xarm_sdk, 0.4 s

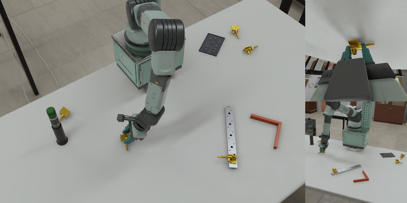R 258 -290 32, -35 -34 -88, 89 -43 -19, 35. Camera 962 -648 1276, -50 35 -79, 57 82 0
arm.set_servo_cartesian([257.5, -290.5, 32.4, -167.9, 26.4, 69.8])
arm.set_gripper_position(313)

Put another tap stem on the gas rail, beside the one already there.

arm.set_servo_cartesian([283.0, -264.8, 78.5, -173.8, 28.2, 60.5])
arm.set_gripper_position(0)
